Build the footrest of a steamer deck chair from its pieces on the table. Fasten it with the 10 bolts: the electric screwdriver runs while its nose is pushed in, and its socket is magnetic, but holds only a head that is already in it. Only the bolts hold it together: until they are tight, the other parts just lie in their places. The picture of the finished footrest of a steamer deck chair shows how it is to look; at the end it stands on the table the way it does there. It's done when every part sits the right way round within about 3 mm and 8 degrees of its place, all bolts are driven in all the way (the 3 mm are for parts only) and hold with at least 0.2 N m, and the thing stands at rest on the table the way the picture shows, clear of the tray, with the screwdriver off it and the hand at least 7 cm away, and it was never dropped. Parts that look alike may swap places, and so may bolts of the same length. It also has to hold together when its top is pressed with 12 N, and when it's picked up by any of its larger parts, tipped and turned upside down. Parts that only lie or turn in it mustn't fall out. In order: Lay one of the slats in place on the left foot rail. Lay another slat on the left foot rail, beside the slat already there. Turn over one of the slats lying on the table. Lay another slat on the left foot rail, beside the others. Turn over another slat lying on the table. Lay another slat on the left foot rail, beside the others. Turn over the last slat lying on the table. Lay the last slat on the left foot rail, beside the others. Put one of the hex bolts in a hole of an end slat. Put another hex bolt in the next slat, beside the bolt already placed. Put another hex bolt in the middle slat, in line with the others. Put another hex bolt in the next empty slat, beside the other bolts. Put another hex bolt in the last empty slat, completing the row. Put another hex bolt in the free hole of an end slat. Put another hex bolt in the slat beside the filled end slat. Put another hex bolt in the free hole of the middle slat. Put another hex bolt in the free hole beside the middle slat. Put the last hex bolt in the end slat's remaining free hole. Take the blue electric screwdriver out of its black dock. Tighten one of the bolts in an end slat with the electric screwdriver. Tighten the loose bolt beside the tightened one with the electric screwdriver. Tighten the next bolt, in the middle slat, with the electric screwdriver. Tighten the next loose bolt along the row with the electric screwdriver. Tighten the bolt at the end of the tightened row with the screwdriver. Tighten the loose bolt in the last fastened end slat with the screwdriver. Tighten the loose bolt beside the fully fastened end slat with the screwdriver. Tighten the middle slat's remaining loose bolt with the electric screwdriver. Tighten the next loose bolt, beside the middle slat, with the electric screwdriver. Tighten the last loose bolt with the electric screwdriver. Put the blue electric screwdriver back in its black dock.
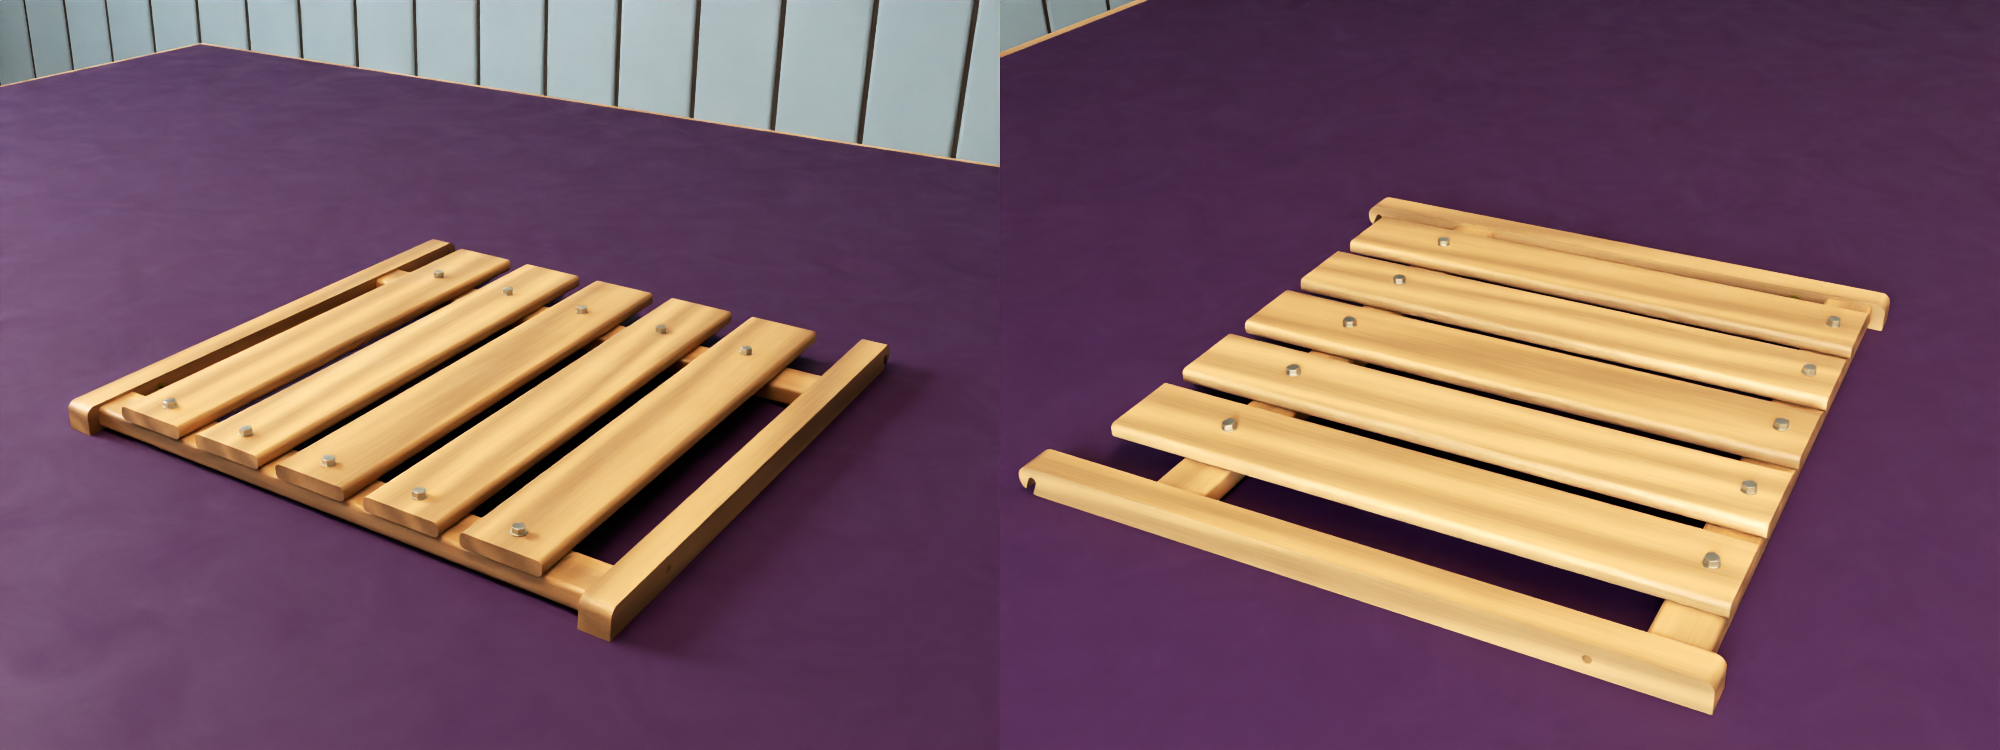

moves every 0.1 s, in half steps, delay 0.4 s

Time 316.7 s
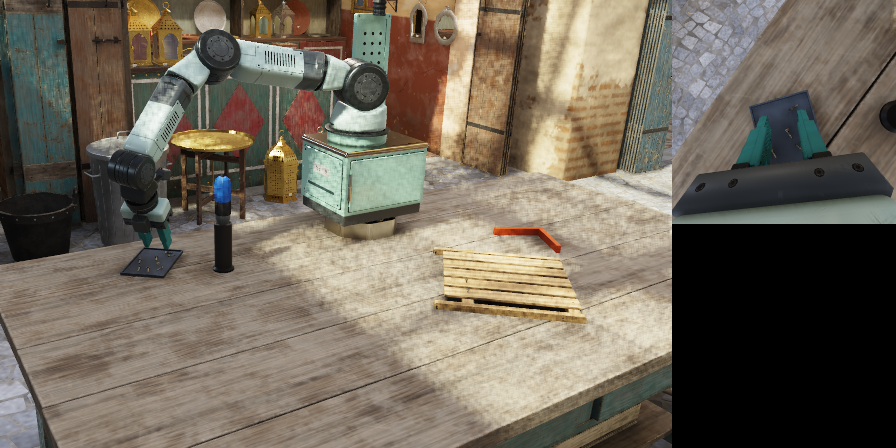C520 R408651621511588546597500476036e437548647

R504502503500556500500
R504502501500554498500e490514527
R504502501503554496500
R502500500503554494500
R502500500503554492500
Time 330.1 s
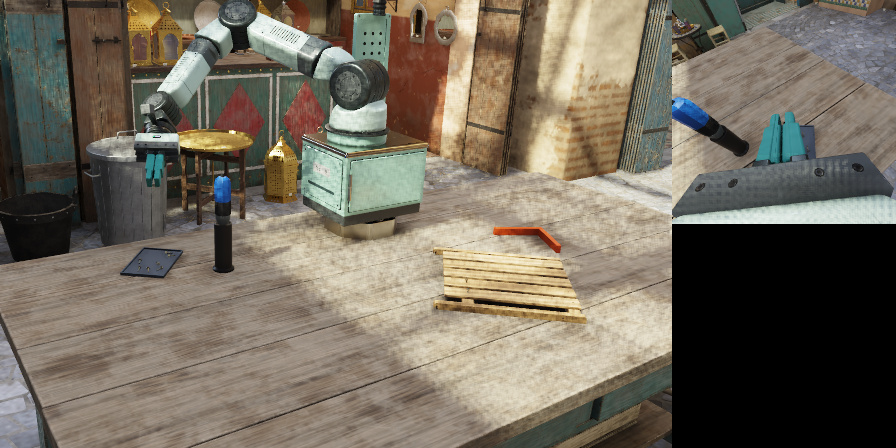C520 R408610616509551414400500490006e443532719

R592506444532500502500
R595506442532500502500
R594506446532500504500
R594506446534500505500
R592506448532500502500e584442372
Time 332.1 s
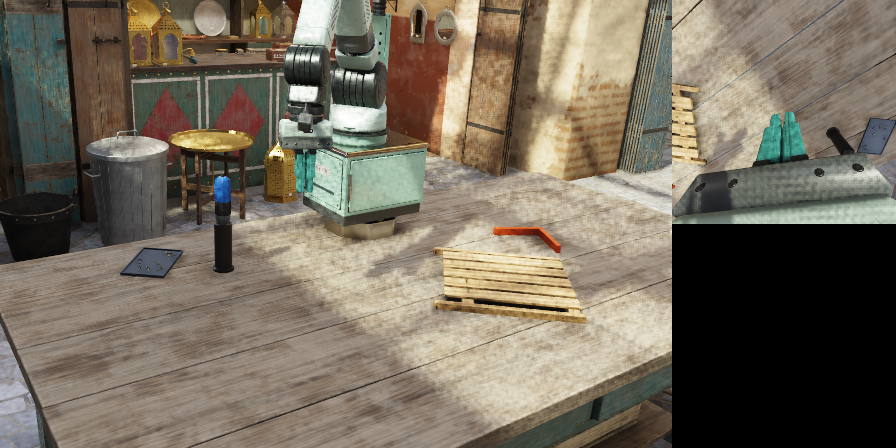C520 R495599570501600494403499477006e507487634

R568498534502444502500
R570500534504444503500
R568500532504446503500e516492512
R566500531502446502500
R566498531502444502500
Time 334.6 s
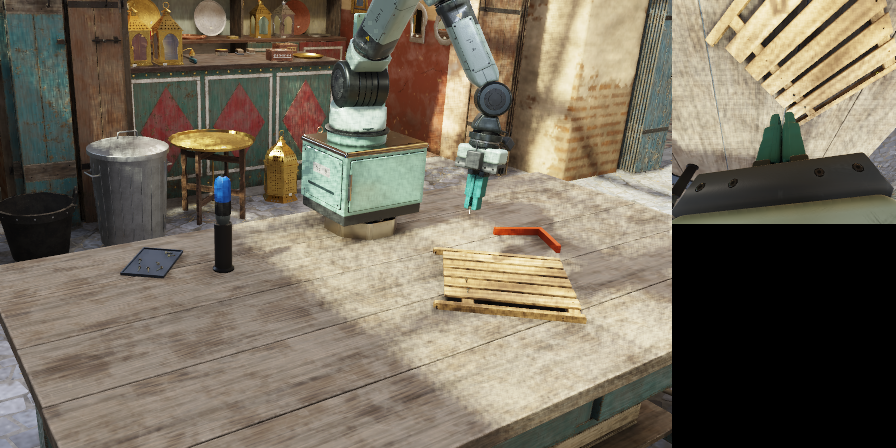C520 R582619604491599487581500441006e546493629

R500546500
R500530500
R500518500
R500510502
R500504500
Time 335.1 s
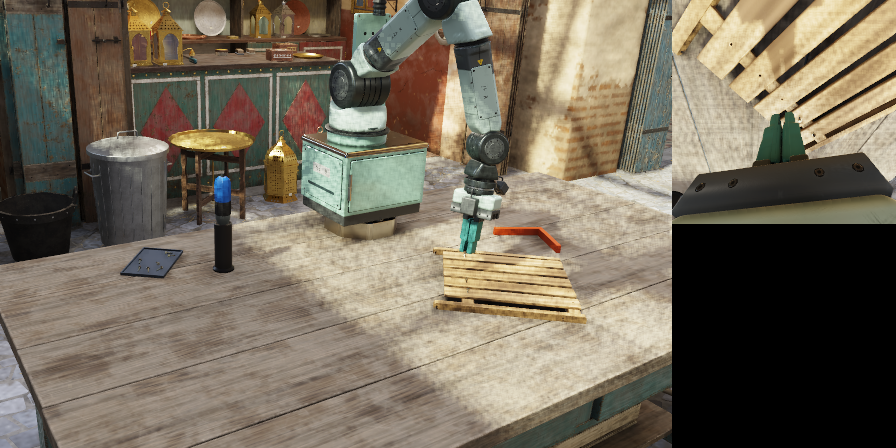C520 R582642604491599487581500441006e562507622

hold
hold
hold
hold
hold
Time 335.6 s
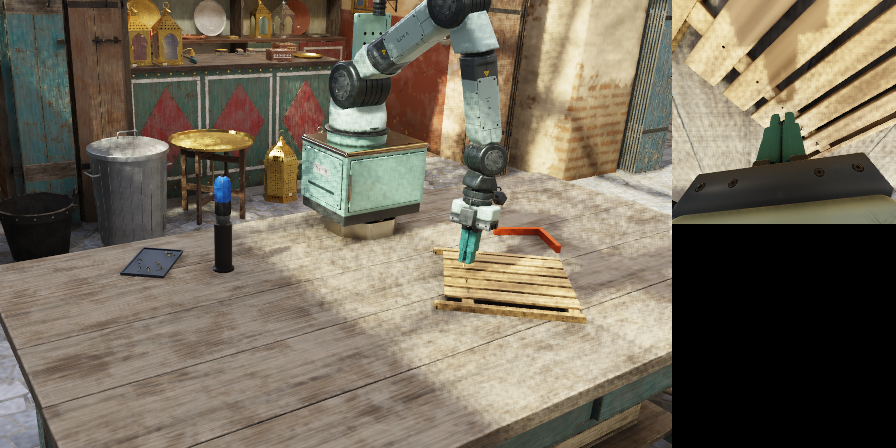C520 R582647604491599487581500441006e567511622

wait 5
R500502502
R501504504
R503506506
R505506507
R505506507
R503506505
R503506506
R505506507
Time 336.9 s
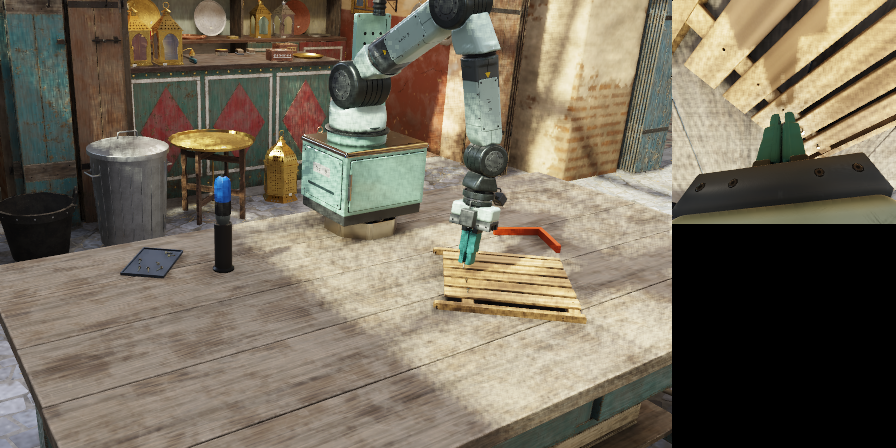C520 R582648605491599487581500441006e568511622

R505506507
R504508503e504506499
R502508502
R500508500
R500506500
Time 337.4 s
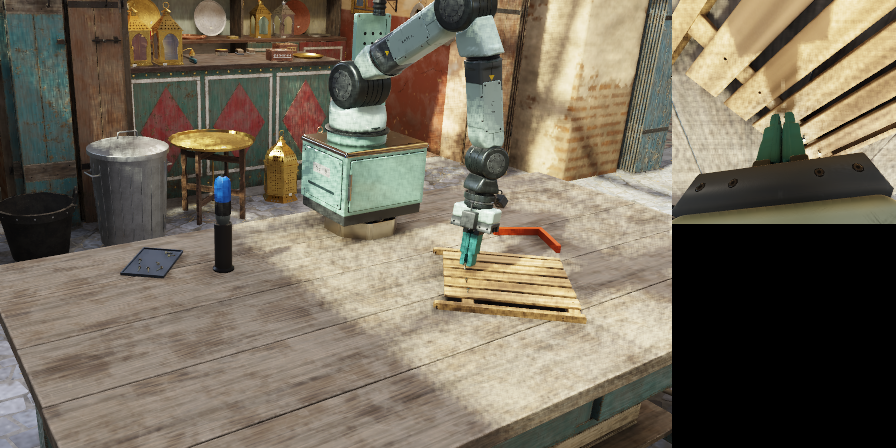C520 R583650606491599487581500441006e570513623

R500506500
hold
R500502500
R500502500
R500504500496500501500
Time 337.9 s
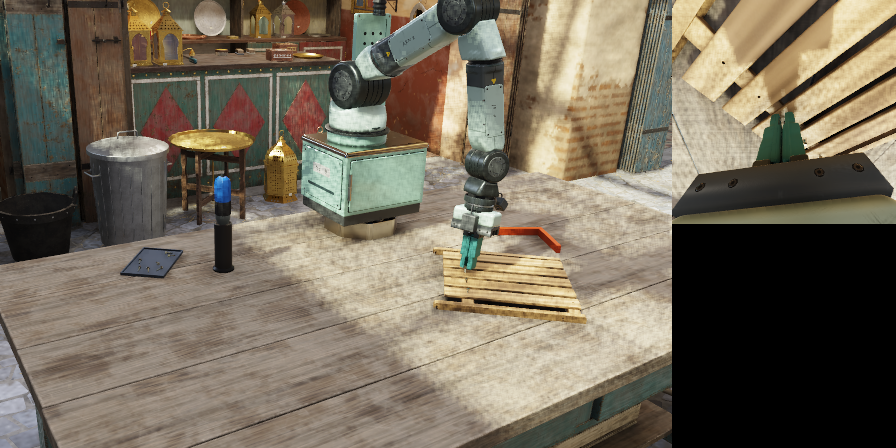C520 R584652607491599487581500441006e572514623

R500504500493500505500
R500504500493500505500
R500502500493500505500e531506526
R500502500493500505500
R500502500493500505500e528506528
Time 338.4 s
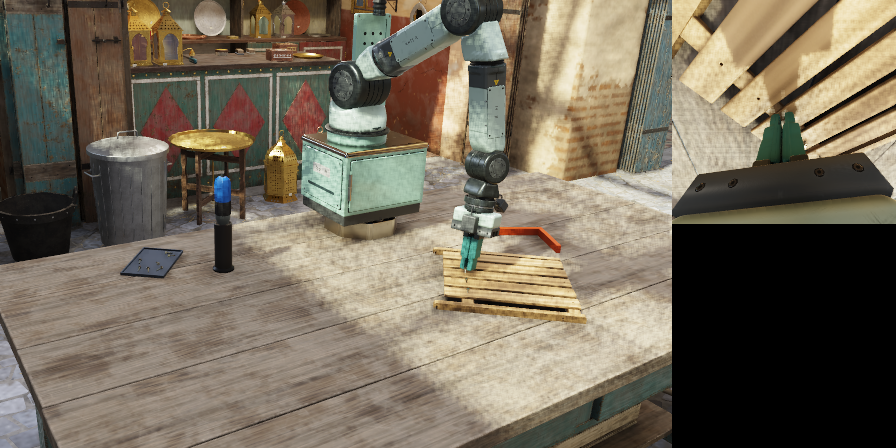C520 R584652607490598485581499441006e574515625

hold
hold
hold
hold
hold
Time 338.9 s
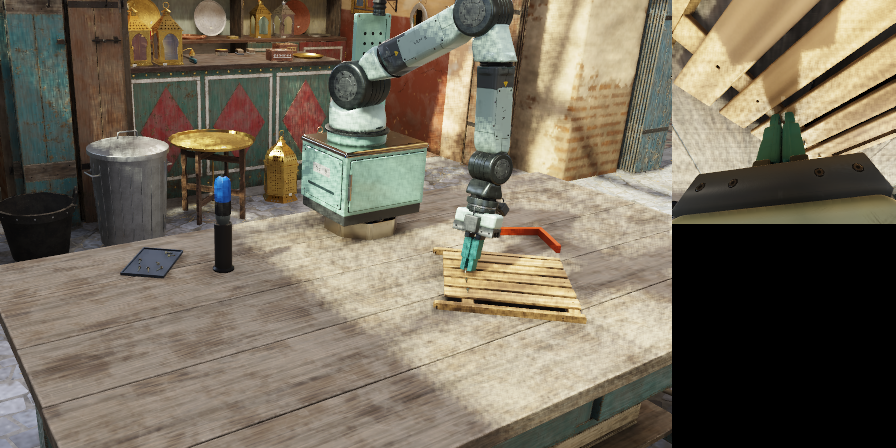C520 R584653607486597480581500441006e582516632

R500500500500500500518
hold
hold
hold
hold
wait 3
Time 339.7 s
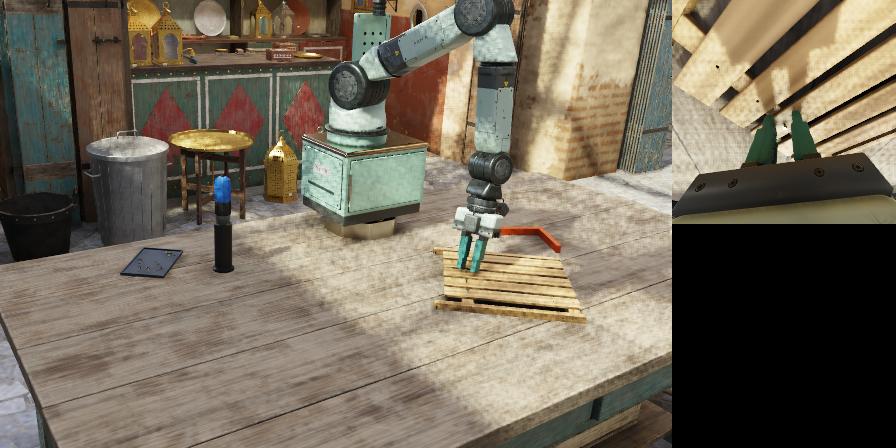C520 R584653607486597480581500441024e582516632

hold
hold
hold
hold
hold
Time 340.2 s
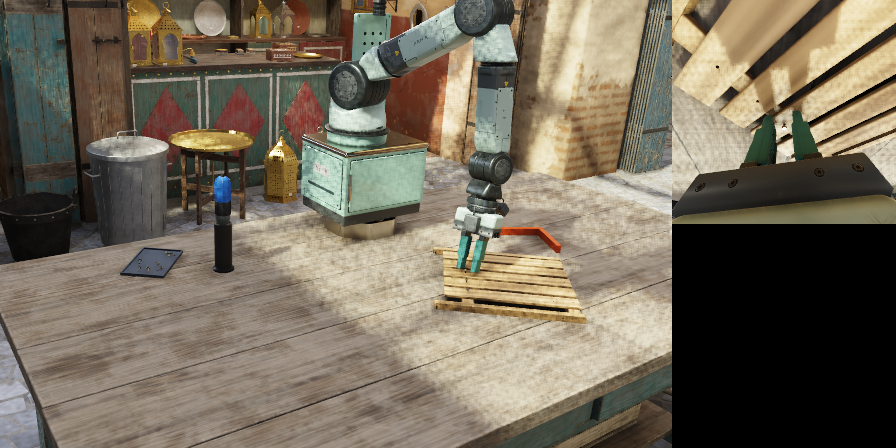C520 R584653607486597480581500441024e582516632

hold
hold
hold
hold
hold
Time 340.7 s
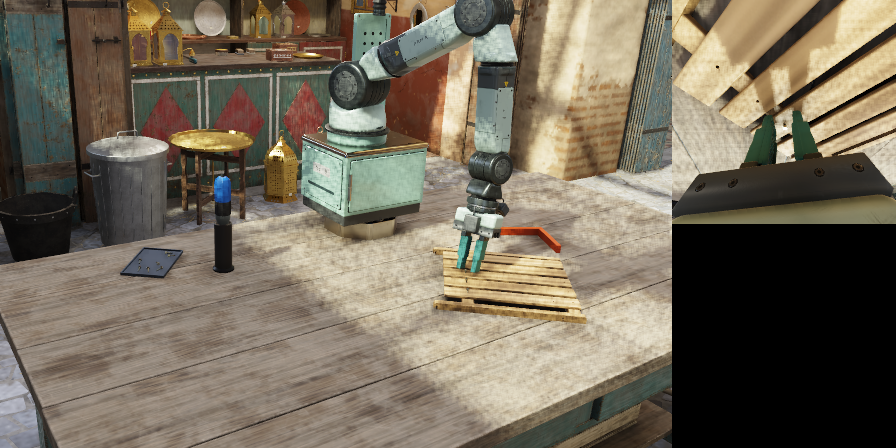C520 R584653607486597480581500441024e582516632

hold
hold
hold
hold
hold
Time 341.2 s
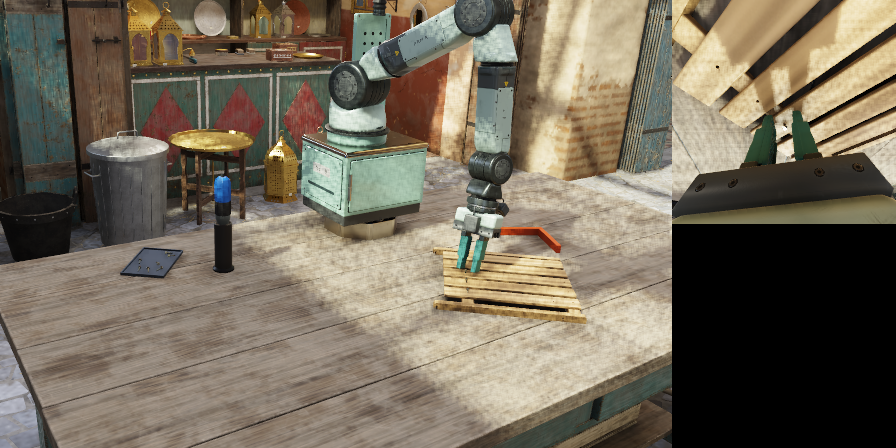C520 R584653607486597480581500441024e582516632

hold
hold
hold
hold
hold
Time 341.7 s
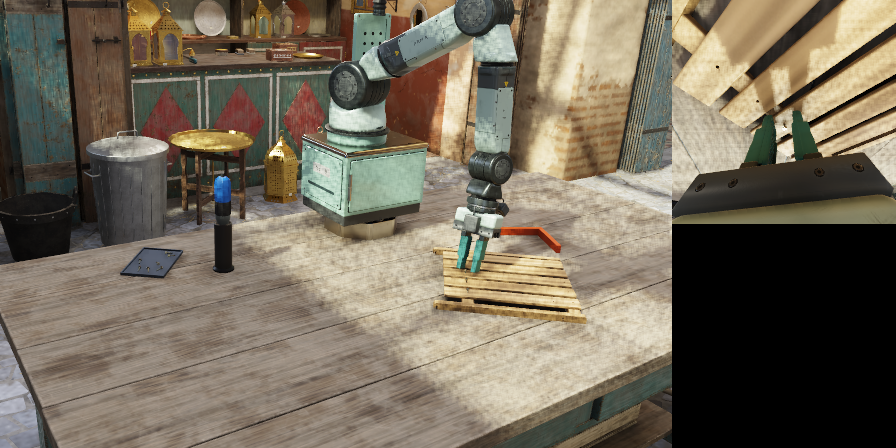C520 R584653607486597480581500441024e582516632

hold
hold
hold
hold
hold
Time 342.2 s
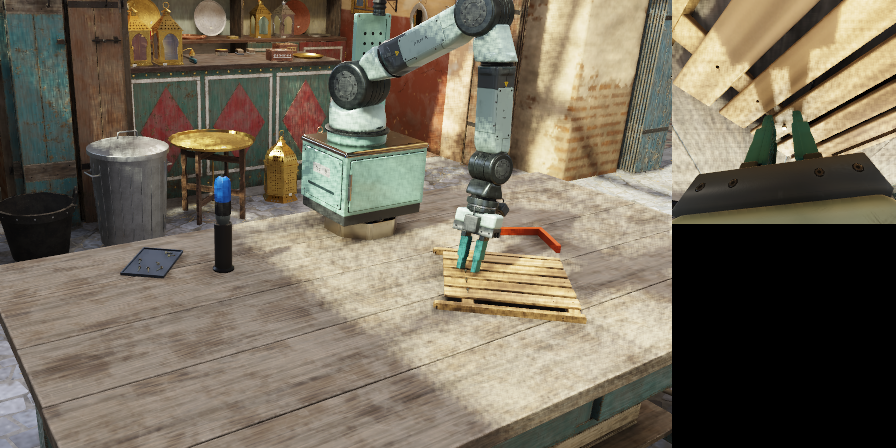C520 R584653607486597480581500441024e582516632

hold
hold
hold
hold
hold
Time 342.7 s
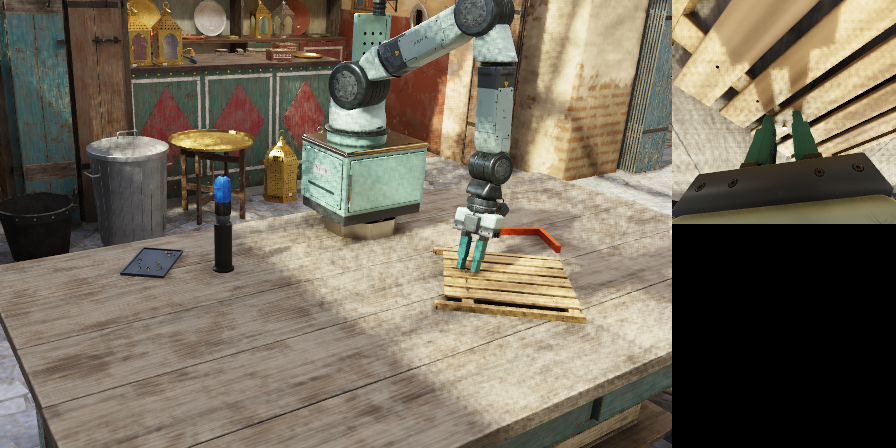C520 R584653607486597480581500441024e582516632

hold
hold
hold
hold
hold
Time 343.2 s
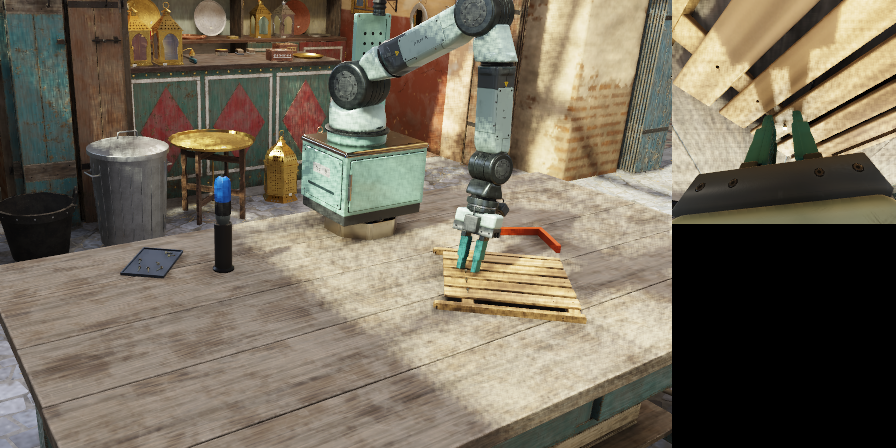C520 R584653607486597480581500441024e582516632

hold
hold
hold
hold
hold
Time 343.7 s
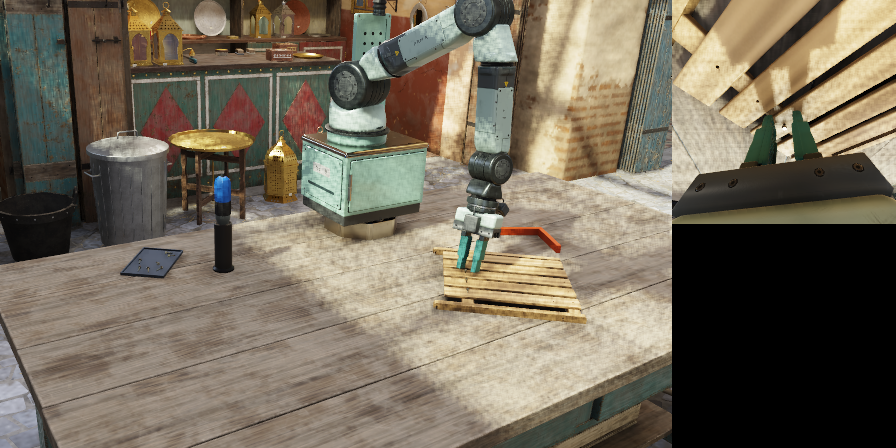C520 R584653607486597480581500441024e582516632

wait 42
R500498500
R500486500
R500468500
R500444500
R500428500502500500512
R500408500
R500396500
R500390500
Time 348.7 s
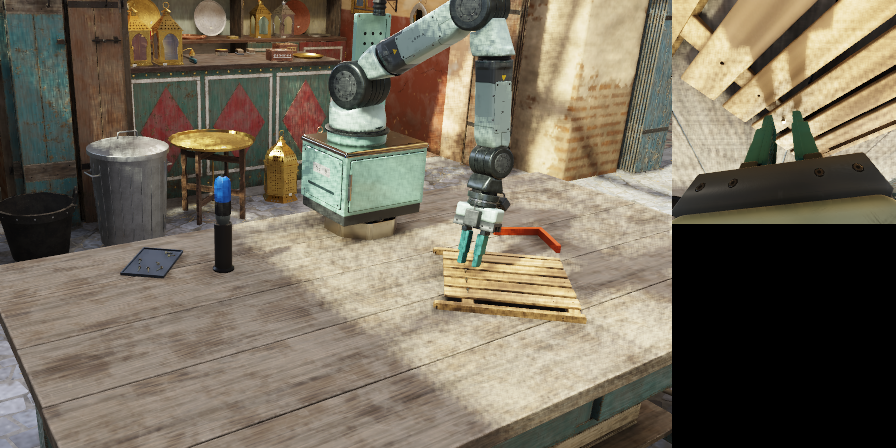C520 R584649607486597480581500441024e579513632

R500388500
R498388500
R496386499
R488390496e430450551
R475396494
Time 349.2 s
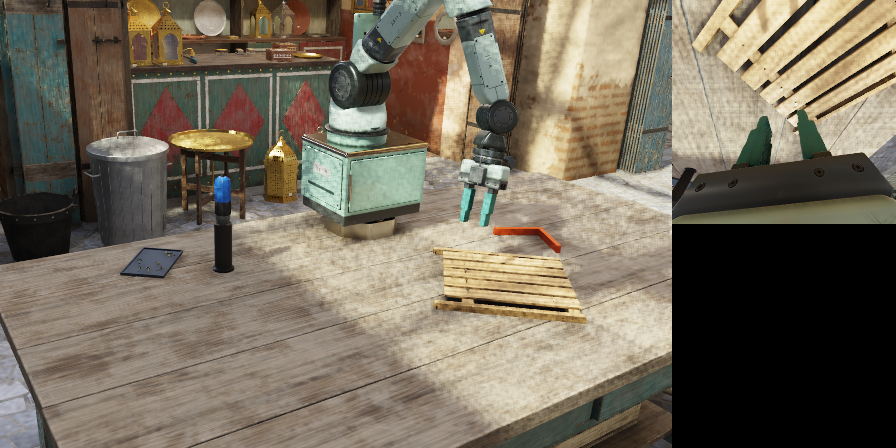C520 R584623607486597480581500441036e560495634

R445426490504500499500
R415460486507500495500
R395486484507502495500
R389498483507502495500
R387502485509500495500
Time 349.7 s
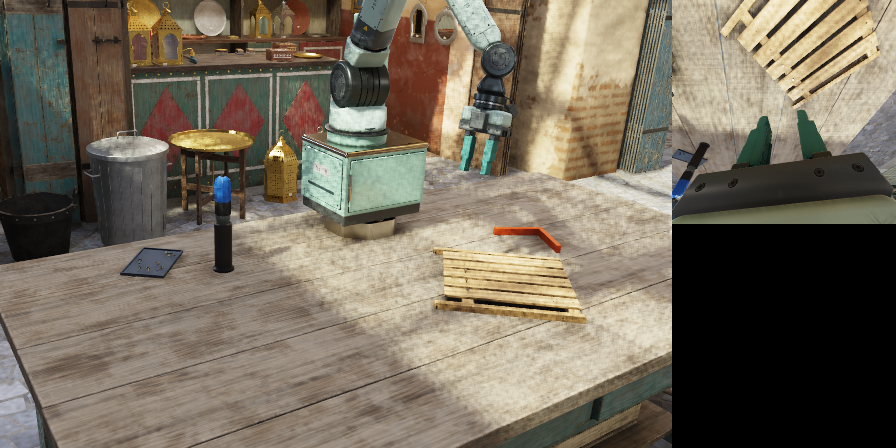C520 R580594606486597480581500441036e541481648

R389502485507500495500
R391500485506500497500
R389498485506500497500
R389498485507500495500
R389500485507498495500
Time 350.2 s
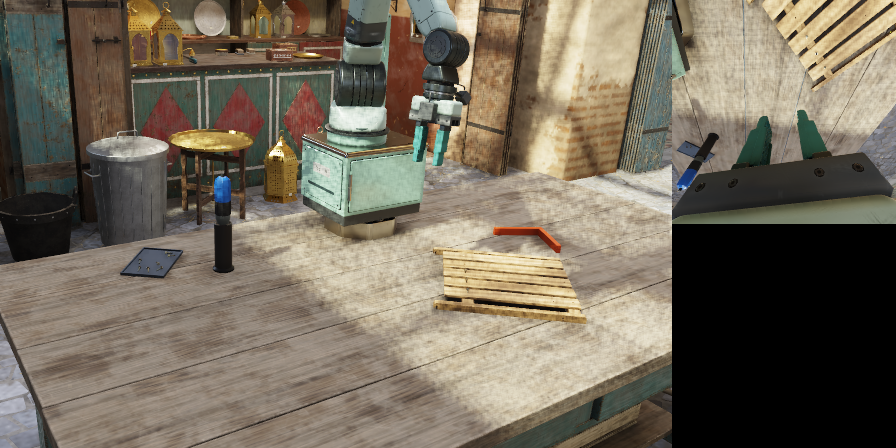C520 R552592602491599487581500441036e528476658

R391500485508498497500
R389500487508496497500
R390500491507492495500
R388500495507488495500e452508485
R387500501508482497500
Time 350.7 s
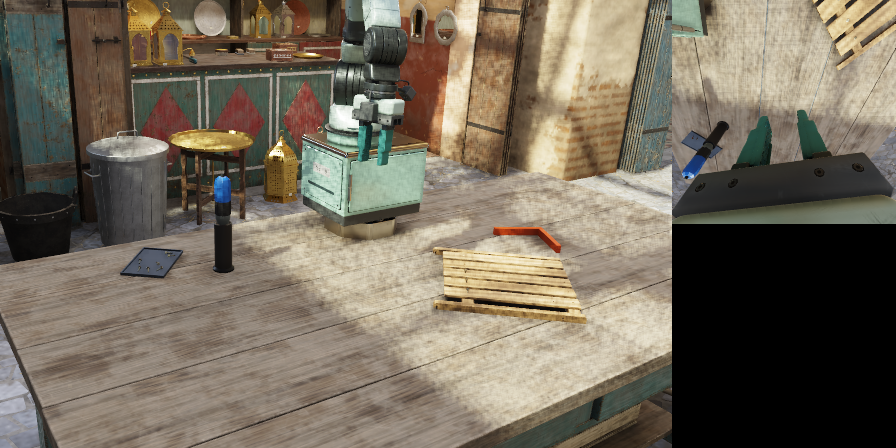C520 R523591599496600493581500441036e520475660

R386500505508478497500
R388500507508474497500
R385500513508470497500
R391500517508464497500
R392500520508460497500
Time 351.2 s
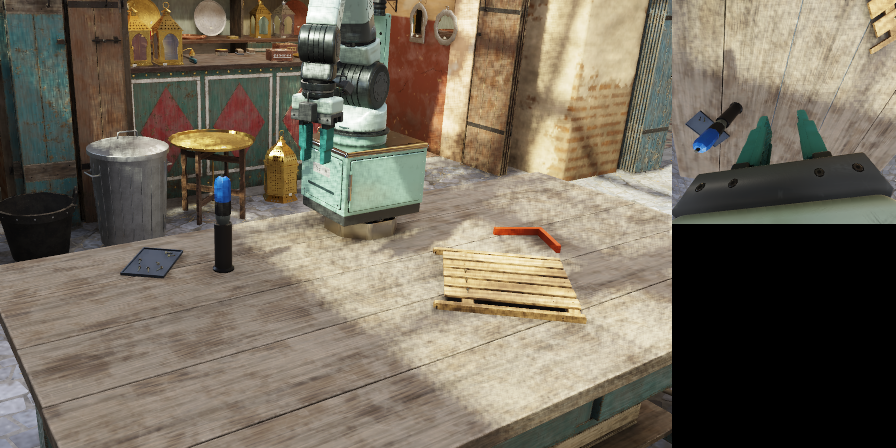C520 R494591597500600501587500450036e509477655

R388502521510458499500
R388502521510456499500
R388502523510456499500
R388500525510456501500
R388498525510458503500e446526499
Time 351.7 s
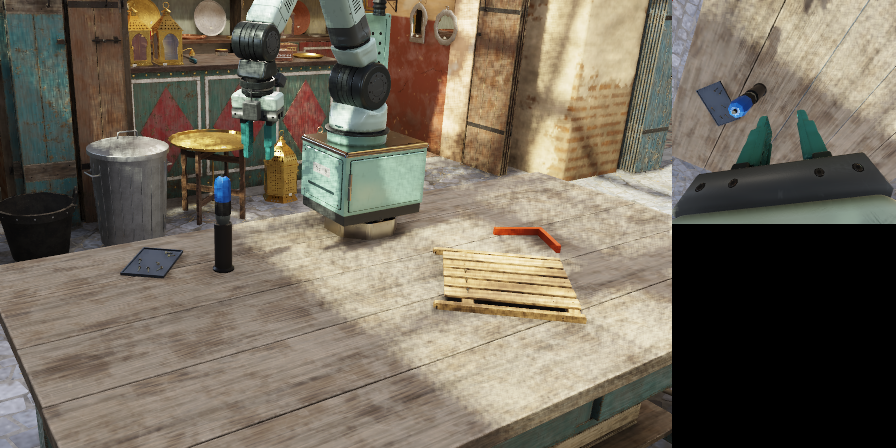C520 R465591601502600509598499479036e495481652

R386498525510458503500
R386500523510456503500
R388506519510458503500
R401530517507462505500
R421562513505470505500
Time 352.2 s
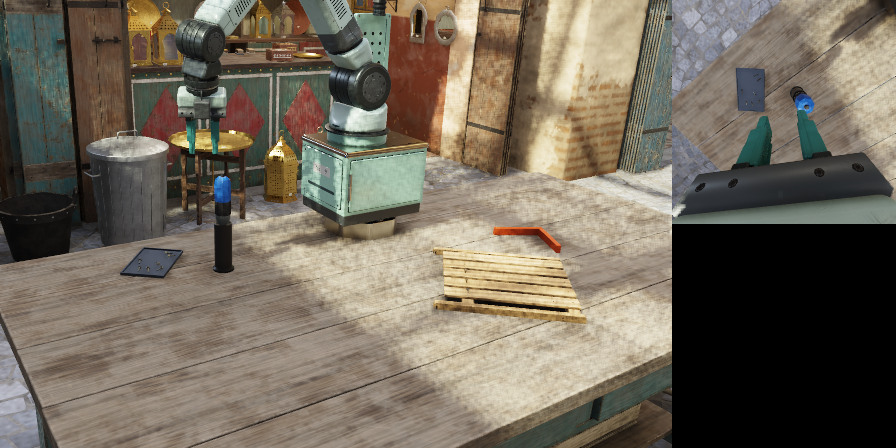C520 R435591608497598518598500518036e481488650

R453592508504482503500
R482608502
R498612498500498502500
R500614498
R500610498e465560473
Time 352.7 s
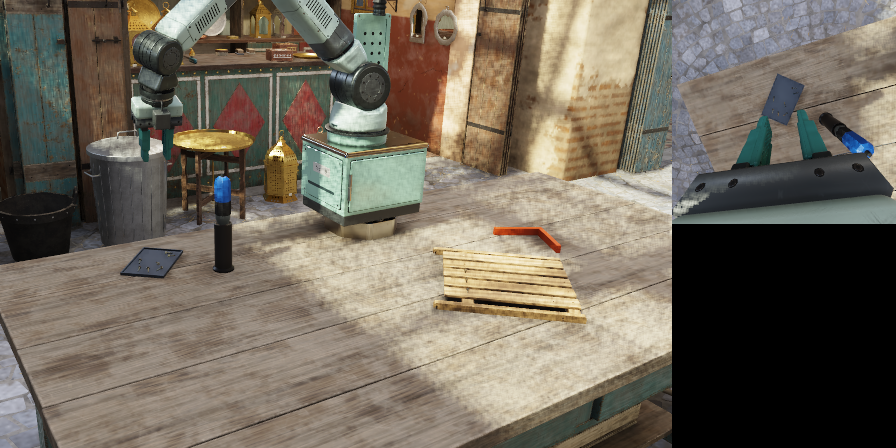C520 R410600613488597523587499549036e467498648

R502612498
R500604500
R502594498
R500574500
R502556500
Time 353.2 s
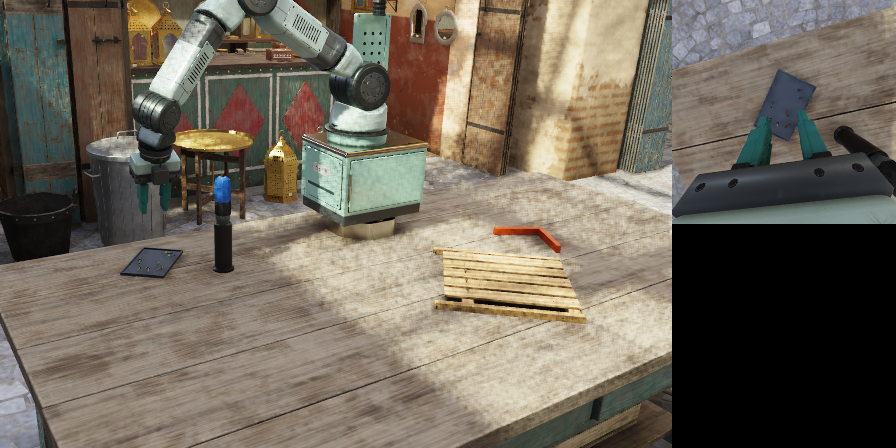C520 R408629613487597523586500550036e457513640

R500538500
R500522500
R500512500
R500508500
hold
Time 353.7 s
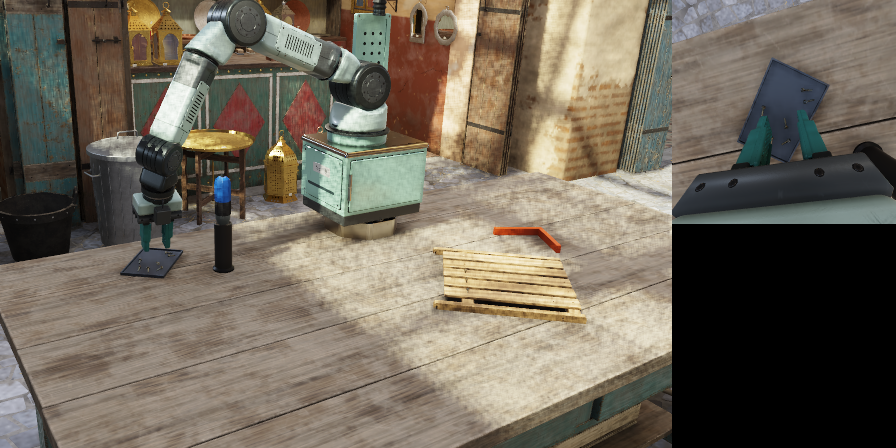C520 R409650613487597523586500550036e452527634

R500502500
hold
hold
hold
hold
hold
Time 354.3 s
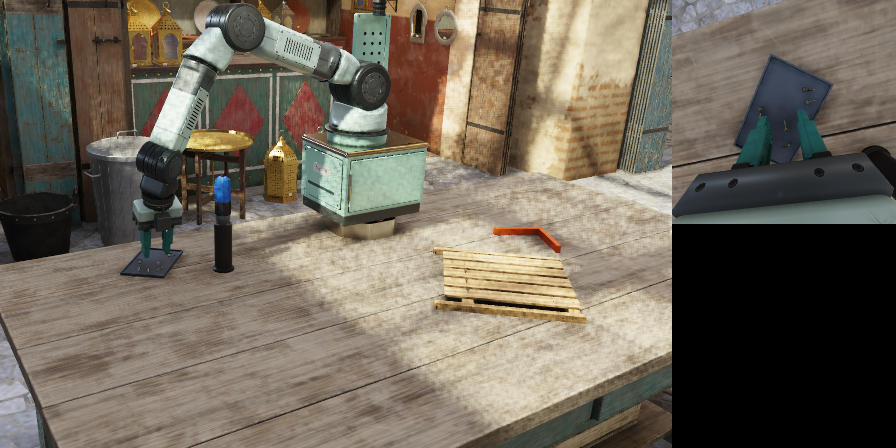C520 R409653612487597523586500550036e451530633

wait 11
R500500500500500500475
R500502500
R502506498
R502510498
R502512498
R500512498
R501510496
R501508496
R501508496
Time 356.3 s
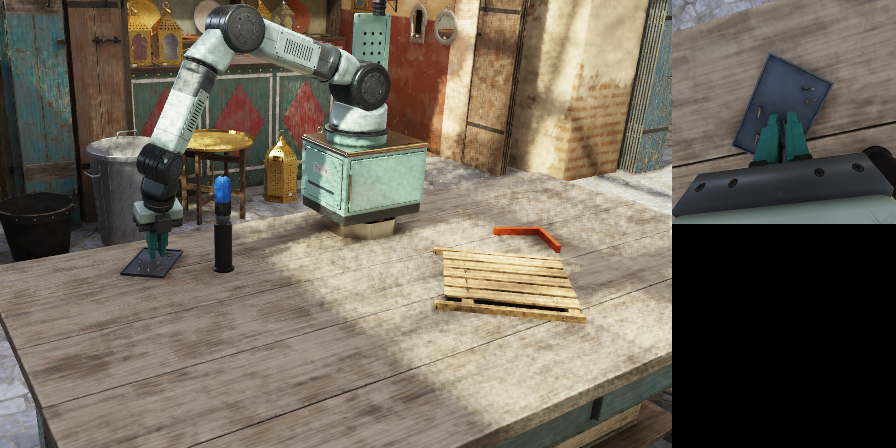C520 R409654612487597523586500550011e451531632

R500508498
R500508498
R500506498
R502506498
R500500500
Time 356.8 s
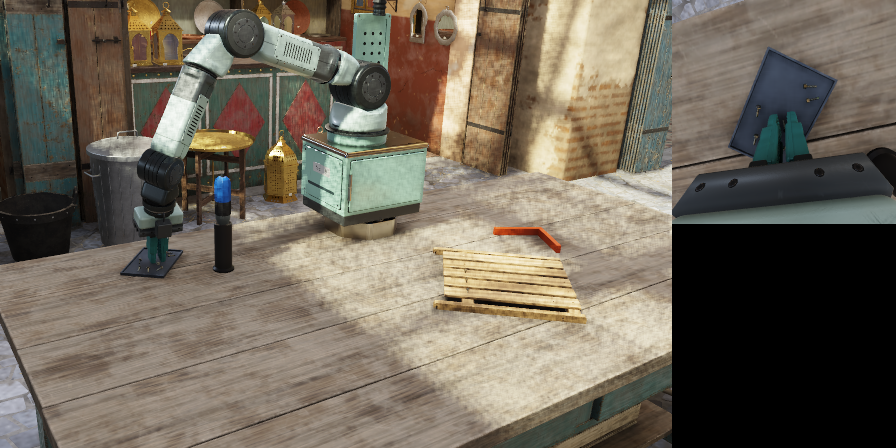C520 R409656611487597523586500550011e451533631

hold
hold
hold
hold
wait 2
R500500500500500500489
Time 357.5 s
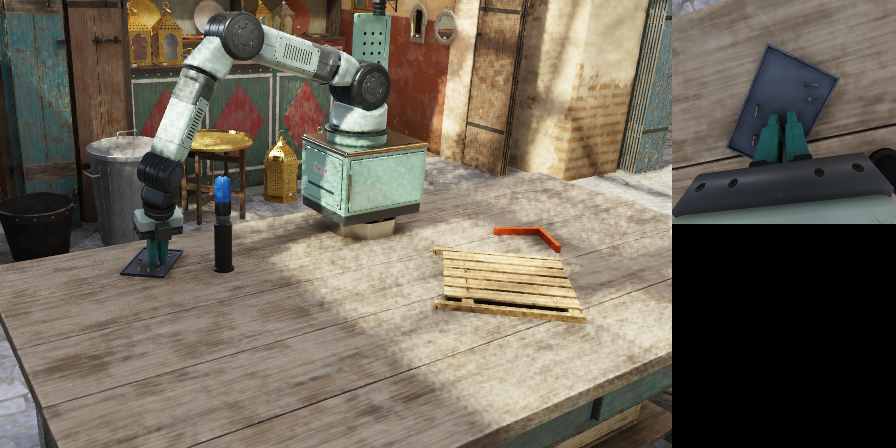C520 R409657611487597522586500550011e451534630

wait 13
R502496500500502500500
R502488500500508500500
R502480500500518500500
R502482500500530500500
R502490500500542500500
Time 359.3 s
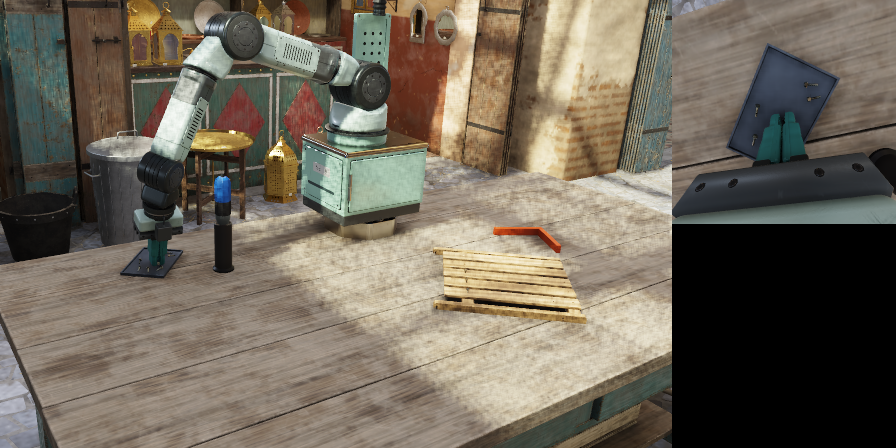C520 R409657611487597522586500550006e451534631

R504498501500552500500
R504500501500558500500
R504500499500560500500
R504500499500562500500
R504500501500562498500
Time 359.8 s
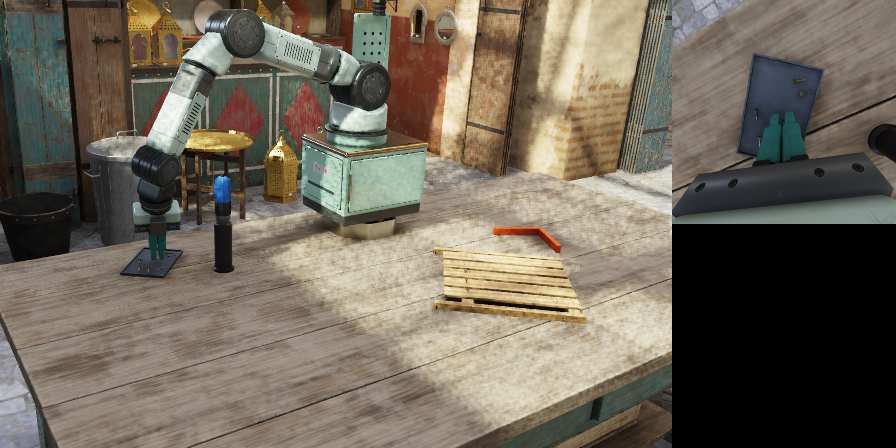C520 R410654611493597525596500527006e451533631

R504500499500562498500
R505500497500562500500
R505500497500560500500
R504500499500562500500
R503500496500562500500
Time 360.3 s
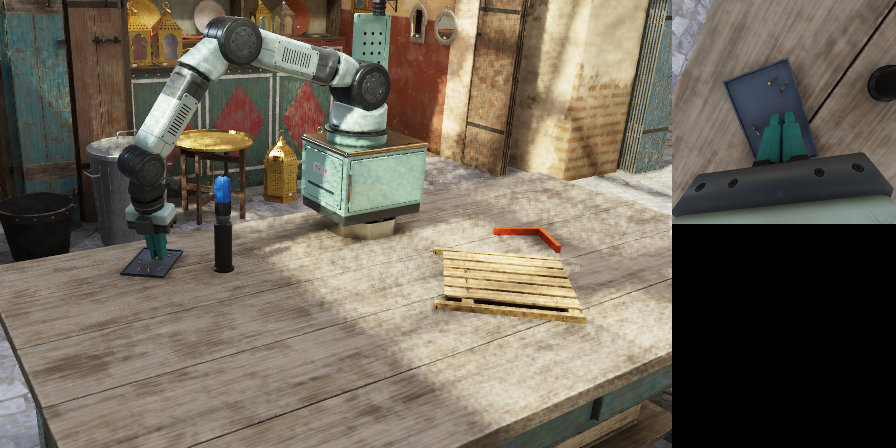C520 R411654611508597525596500471006e450536630

R503500494500562500500
R503500496498562500500
R503500496498562500500
R503498496500560500500
R503498494500560500500e494494513
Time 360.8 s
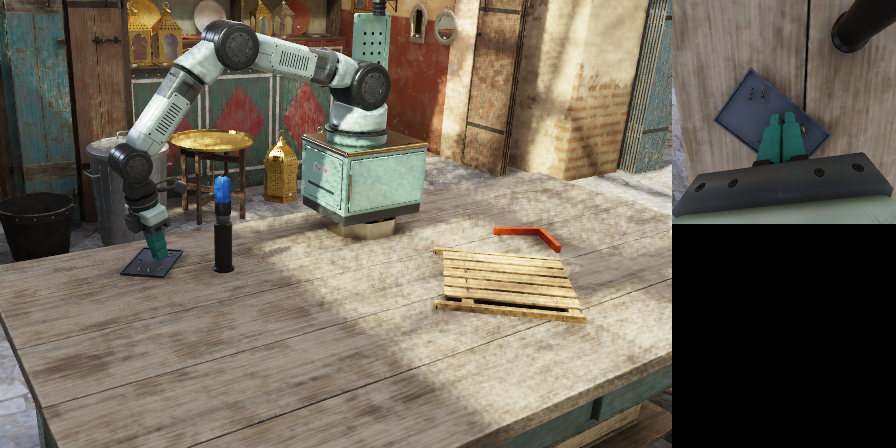C520 R412654610520597517566500425006e448539631

R501500496500562500500
R501500496500560500500
R501500496500560500500
R501500496500562500500
R499500496500560500500
